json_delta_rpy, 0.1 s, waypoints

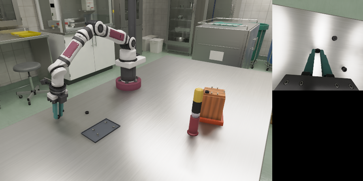R -15 -522 31, -25 -1 -97, -7 100 1, 17. Camera 745 -935 530, -53 73 -43, 81 59 0

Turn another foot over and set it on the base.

{"arm": {"position": {"x": 1.2, "y": -0.7, "z": -2.1}, "rotation": {"roll": -0.8, "pitch": 10.5, "yaw": 0.9}, "grip": 0.15}}
